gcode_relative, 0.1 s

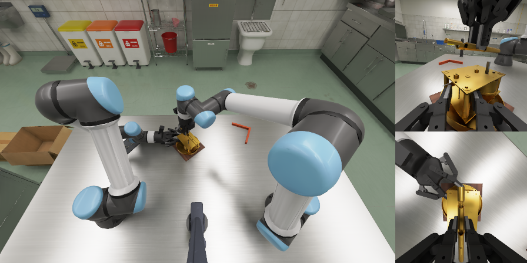R 433 55 163, 5 5 -100, 63 -78 0, 11. L 459 104 64, 0 -100 -4, -100 0 7, 34. Camera -86 -1 856, 60 -1 -80, -2 -100 0

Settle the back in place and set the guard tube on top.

T1 G91 G1 X0.0 Y-0.1 Z0.0 A0.0 B0.0 C0.0 S0.4
T2 G91 G1 X0.1 Y-0.7 Z0.0
